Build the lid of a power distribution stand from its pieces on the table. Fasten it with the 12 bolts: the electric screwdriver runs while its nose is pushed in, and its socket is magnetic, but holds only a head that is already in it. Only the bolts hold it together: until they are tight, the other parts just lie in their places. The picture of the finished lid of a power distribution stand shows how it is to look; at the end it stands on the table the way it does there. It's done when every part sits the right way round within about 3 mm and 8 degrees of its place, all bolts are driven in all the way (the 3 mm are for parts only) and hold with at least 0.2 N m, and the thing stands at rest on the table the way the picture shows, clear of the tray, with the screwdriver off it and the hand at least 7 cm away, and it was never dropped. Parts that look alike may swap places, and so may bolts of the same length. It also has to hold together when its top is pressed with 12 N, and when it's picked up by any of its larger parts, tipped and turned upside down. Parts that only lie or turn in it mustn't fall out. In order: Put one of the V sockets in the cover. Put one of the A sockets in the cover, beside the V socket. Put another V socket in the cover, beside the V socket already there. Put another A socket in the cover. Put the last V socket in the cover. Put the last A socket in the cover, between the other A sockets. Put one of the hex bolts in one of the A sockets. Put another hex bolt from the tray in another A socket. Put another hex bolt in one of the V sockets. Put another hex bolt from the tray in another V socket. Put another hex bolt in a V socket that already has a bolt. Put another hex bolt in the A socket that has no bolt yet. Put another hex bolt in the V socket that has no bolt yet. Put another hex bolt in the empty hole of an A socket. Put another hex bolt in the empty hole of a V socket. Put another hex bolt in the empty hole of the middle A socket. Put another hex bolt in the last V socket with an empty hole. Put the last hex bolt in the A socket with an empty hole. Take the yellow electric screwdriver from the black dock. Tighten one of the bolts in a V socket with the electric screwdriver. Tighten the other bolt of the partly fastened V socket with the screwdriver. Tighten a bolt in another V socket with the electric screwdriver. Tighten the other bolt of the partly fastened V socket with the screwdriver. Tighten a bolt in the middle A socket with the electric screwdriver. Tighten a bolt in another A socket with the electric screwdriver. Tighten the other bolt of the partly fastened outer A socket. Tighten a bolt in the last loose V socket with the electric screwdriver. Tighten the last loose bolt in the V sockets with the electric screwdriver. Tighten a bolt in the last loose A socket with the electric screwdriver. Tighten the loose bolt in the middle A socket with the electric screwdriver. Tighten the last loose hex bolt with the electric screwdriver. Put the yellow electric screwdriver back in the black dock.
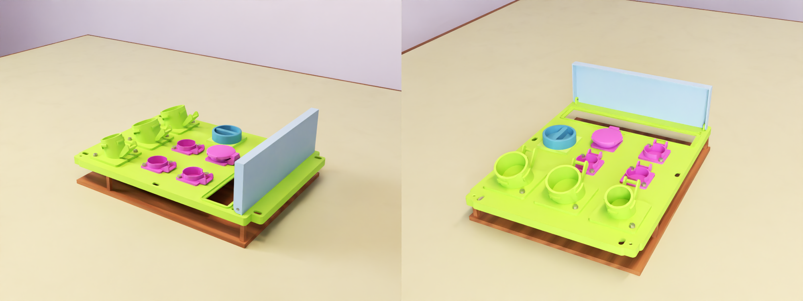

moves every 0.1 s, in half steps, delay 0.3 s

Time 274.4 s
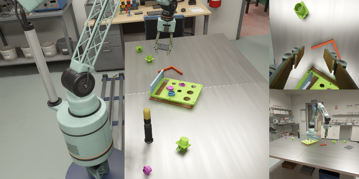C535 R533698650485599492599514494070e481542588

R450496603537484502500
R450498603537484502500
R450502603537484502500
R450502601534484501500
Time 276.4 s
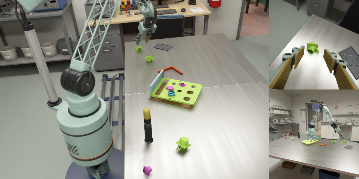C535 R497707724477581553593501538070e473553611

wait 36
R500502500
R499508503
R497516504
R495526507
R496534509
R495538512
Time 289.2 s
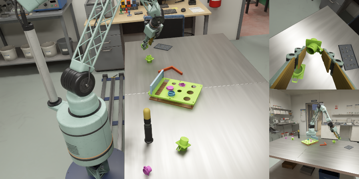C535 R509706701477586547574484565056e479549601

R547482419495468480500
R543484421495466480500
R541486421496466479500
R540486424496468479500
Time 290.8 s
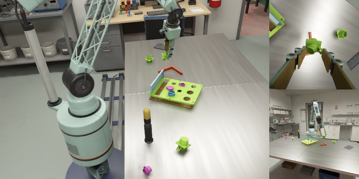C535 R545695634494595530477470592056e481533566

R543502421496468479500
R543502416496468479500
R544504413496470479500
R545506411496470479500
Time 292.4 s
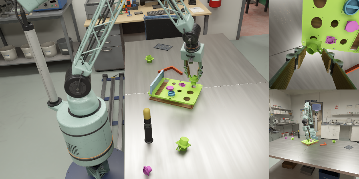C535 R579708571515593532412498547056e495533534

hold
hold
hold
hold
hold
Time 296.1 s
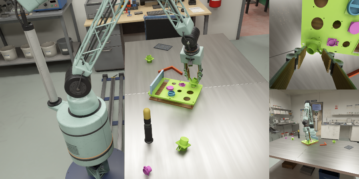C535 R579712571516594531412500547056e498535536

R499502498509500496500
R497500495511500495500
R497500495513500496500
R496500493512500496500
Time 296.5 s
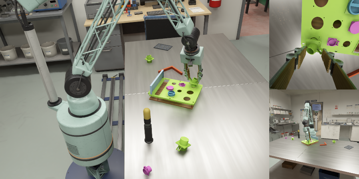C535 R579712572517593532412500547056e498536536

R496502493511500495500
R496504491511498495500
R496504493511500495500
R496504493510500497500
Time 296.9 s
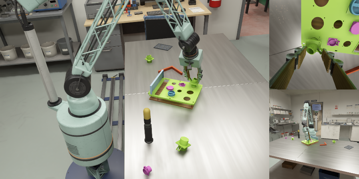C535 R579713570521589540412499547056e499535532

R497506495505500497500
R498508496504500498500
R499508498
R499508498
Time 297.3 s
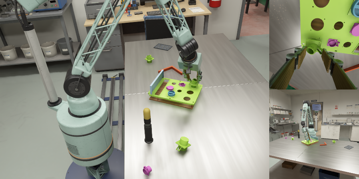C535 R578713569524585546412499547056e500536528

R500508500
R500510500
R500510500
R499510498
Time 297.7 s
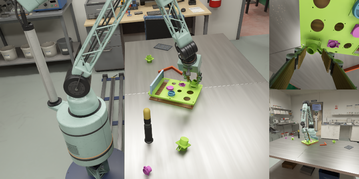C535 R578715569524585548412499547056e502537527

R499508498
R499508498
R499508498
R499510498497500499500
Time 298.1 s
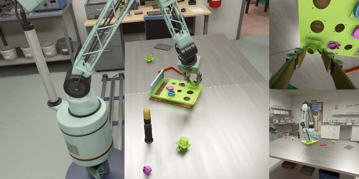C535 R578717569524585547412499547056e503538527

hold
R498504501
R498502501
hold
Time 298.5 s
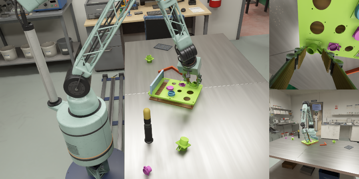C535 R578719569524585547412499547056e505539527

R500502500
hold
hold
hold
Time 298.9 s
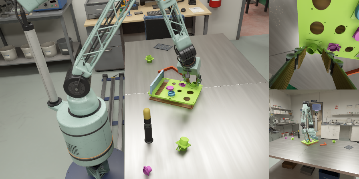C535 R578719569525585547412500547056e505539528

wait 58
R500502500501500502514
R500502500501500502506
hold
hold
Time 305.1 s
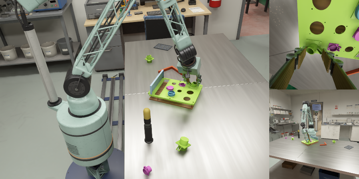C535 R578719569525585547412500547056e505539528

R500500500
R498494496
R496486493
R494474487
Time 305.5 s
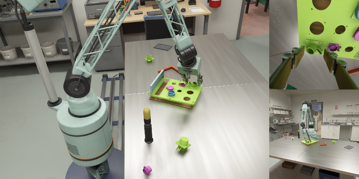C535 R578720569524585547412499547070e505540528

R490468480500500500485
R486460462
R480456443500502500500
R473458419500504500500
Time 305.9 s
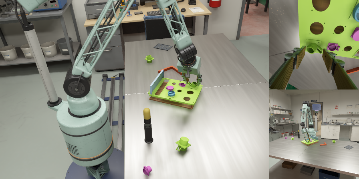C535 R577717567524585547412499547062e503538526

R467470407500504500500
R464480400501504502500
R462484396501506502500
R460488397501506502500
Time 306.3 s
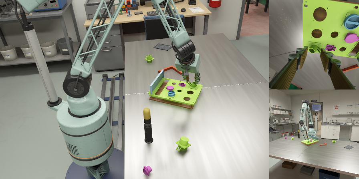C535 R573708556526585547412500548047e493531519

R458488398500506500500
R456492397498506501500
R453494396499506503500
R452496399499506503500
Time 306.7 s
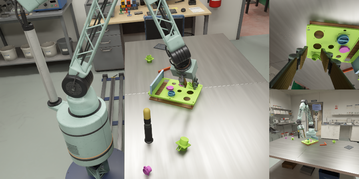C535 R565704535528583547414500552047e485527507

R453496401499506503500
R451496401499508503500
R452496399499508503500
R451496397499508503500
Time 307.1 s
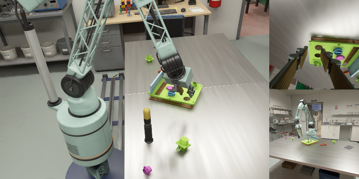C535 R556702513531582547417500556047e478525495

R449498398499506503500
R446500400498506501500
R445502402498508501500
R445502402499508503500
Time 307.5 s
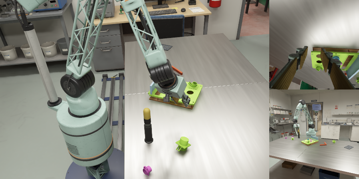C535 R546700493535581547420499560047e470524483

R446502404499508503500
R442502406499506503500
R439502408499506503500
R438502406499508503500
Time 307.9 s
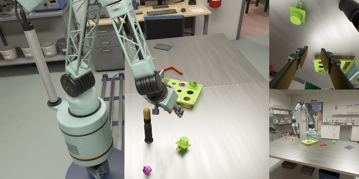C535 R534700472538580546424500565047e462524472

R438502406499508503500
R439504408499506503500
R439506409501506502500
R438506410501506502500
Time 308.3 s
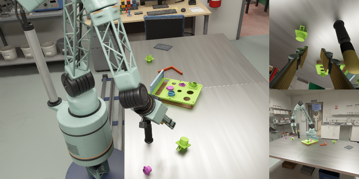C535 R521700452541579545427499569047e454525461

R433506410499506503500
R431508411499506503500
R432510413499506503500
R430516414499504503500
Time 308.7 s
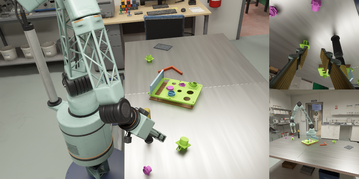C535 R508700434544578544431499572047e445527450

R431520420500504504500
R442532433499504503500
R456544452
R479546477499502503500
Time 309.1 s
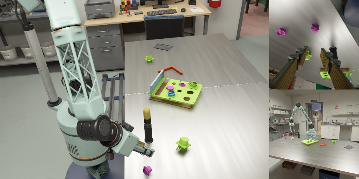C535 R494702416546578542434499575047e436531439

R498536496
R504520504
hold
hold
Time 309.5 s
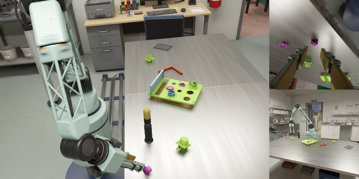C535 R484709405547577542435498576047e431537427

hold
R500502500
hold
hold
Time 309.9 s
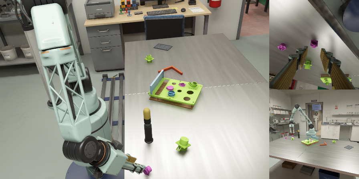C535 R485712406547578542436498577047e433538426

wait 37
R502502499
R503508501
R506516504
R507524505
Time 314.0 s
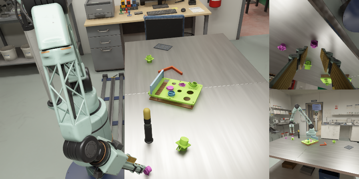C535 R485712406546578542436498577047e433538427

R510532506
R511536508498500501500
R511538508
R510534506
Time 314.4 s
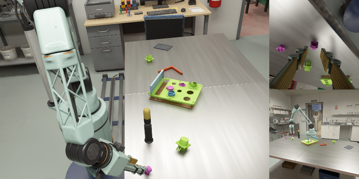C535 R486716407546578542436497576047e434540424

R507532505
R505530506
R505528506
R507526505497500499500
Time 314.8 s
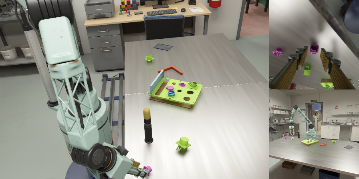C535 R488723408546578542435497576047e438544419

R507524505
R504518504
R504512503
R503508501
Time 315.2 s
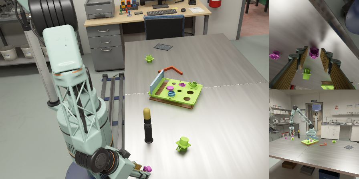C535 R489729409546579541435498576047e440548415

R501506502
hold
hold
hold
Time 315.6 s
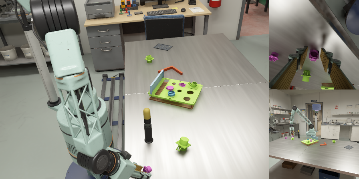C535 R490732410546579541435498576047e441550413

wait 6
R500500500500500500478
hold
hold
hold
hold
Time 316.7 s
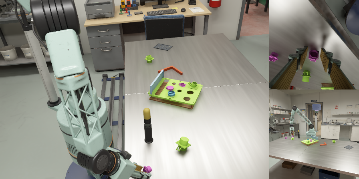C535 R490732410546579541435499576047e441550413

hold
R500496500
R502488499
R500478500
R501472502
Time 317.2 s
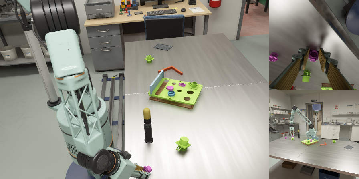C535 R490732410546579541435499576034e441550413

R499470503
R501478502
R500486500
hold
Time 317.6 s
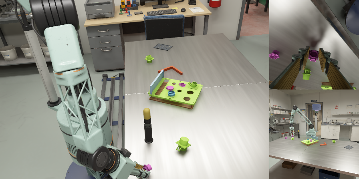C535 R490728410546579540436499576034e441547417

hold
hold
hold
hold
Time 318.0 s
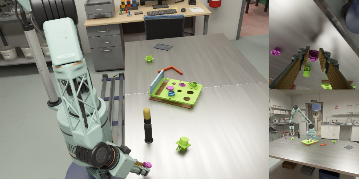C535 R490725410546579540435499576034e440545419

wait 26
R508492507498496501500
R521484516497490504500
R542478535495482507500
R559478551494474510500
R565478564493468513500
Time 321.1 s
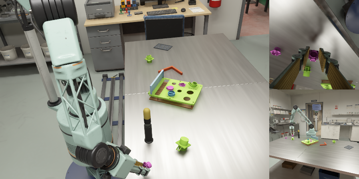C535 R491724411546579541435499576034e440545420

R564480566491468513500
R561482568491468513500
R556482568490468512500
R553482567490470512500
